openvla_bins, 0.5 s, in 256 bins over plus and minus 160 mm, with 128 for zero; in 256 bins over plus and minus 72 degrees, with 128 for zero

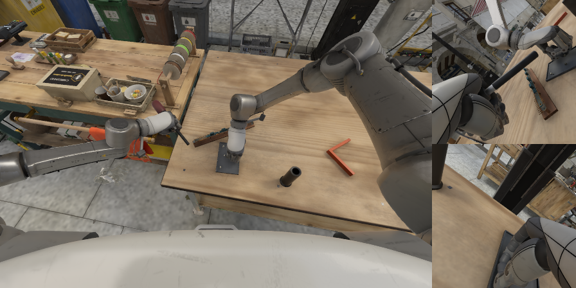R 89 55 759, 0 53 85, -21 83 -52, 0, tips 19 44 122, 20 56 123, 7 47 79, -11 44 70. L -163 -63 734, 25 11 96, -81 56 14, 0, tips 23 -69 112, 22 -45 68, 6 -43 69, -11 -41 63. Base. Head 0 58. Camera 681, 0 -53 -85

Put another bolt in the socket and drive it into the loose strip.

128 127 127 128 128 128 0 128 128 128 128 128 128 128 128 125 128 128 125 128 128 128 128 128 128 0 128 128 128 128 128 128 128 128 128 128 128 128 128 128 128 128 128
